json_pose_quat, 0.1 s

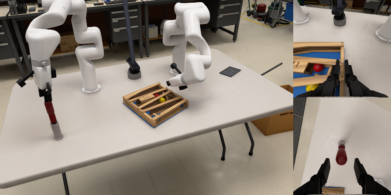R 501 -566 261, 5 -13 -99, -93 -37 0, 58. L 368 131 108, -81 -25 -53, -29 96 0, 12. Camera 1566 -414 833, -81 26 -53, 33 94 -4
{"right": {"position": [0.501, -0.566, 0.261], "rotation": [0.042, 0.826, -0.559, 0.058], "gripper": 0.058}, "left": {"position": [0.368, 0.131, 0.108], "rotation": [0.482, 0.129, -0.864, 0.071], "gripper": 0.012}}

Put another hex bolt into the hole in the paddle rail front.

{"right": {"position": [0.501, -0.567, 0.261]}, "left": {"position": [0.382, 0.133, 0.117], "rotation": [0.441, 0.132, -0.885, 0.064]}}
